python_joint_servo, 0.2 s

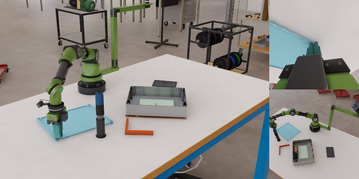R joints 56 65 9 44 -33 85 -104, 361 -472 32, -1 -1 -100, 51 -86 0, 6. Camera 1523 -1155 803, -65 65 -39, 71 71 0
arm.servo_j([0.972, 1.133, 0.154, 0.770, -0.584, 1.483, -1.814])
arm.gripper.move(0.006)

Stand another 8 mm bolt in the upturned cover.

arm.servo_j([0.974, 1.135, 0.155, 0.772, -0.582, 1.477, -1.813])
arm.gripper.move(0.004)
